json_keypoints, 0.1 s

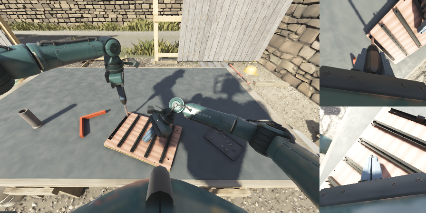R 406 62 33, -30 65 -70, 91 42 0, 2. L 559 176 164, 0 0 -100, -98 -21 0, 30. Base. Head 0 43. Camera 111 0 503, 73 0 -68, 0 -100 0
{"right": {"points": [442.0, -15.9, 117.3, 396.5, 57.0, 32.8, 416.1, 66.0, 32.9]}, "left": {"points": [559.2, 176.2, 284.1, 535.1, 170.6, 164.1, 583.7, 180.9, 164.1]}, "base": [0.0, 0.0, 0.000], "head": [0.002, 0.749]}

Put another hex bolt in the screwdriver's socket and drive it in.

{"right": {"points": [441.8, -15.7, 113.6, 396.8, 56.8, 28.7, 415.3, 65.4, 28.6]}, "left": {"points": [559.3, 176.7, 287.2, 549.6, 173.7, 167.2, 569.2, 177.9, 167.2]}, "base": [0.0, 0.3, 0.000], "head": [0.000, 0.749]}
